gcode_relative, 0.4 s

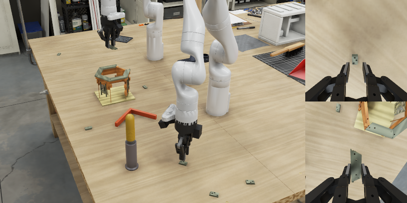R 383 -154 210, 1 -2 -100, 96 27 1, 22. L 366 579 54, 0 0 -100, -76 -66 0, 30. Camera 864 1395 827, -36 -78 -51, -91 42 0

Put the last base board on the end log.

T1 G91 G1 X-5.4 Y89.5 Z-8.2 A-0.3 B0.1 C9.1 S0.0
T2 G91 G1 X0.0 Y-0.1 Z0.0
